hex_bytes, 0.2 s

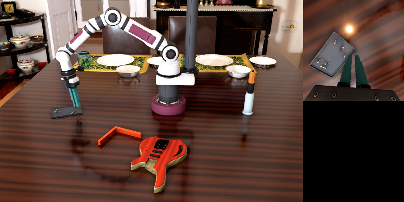R -363 654 1367, 14 99 -3, 79 -13 -60, 9. Camera 1467, 0 42 91, 100 1 0

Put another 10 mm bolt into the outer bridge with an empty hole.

7DD70A8747D278D7B9E18
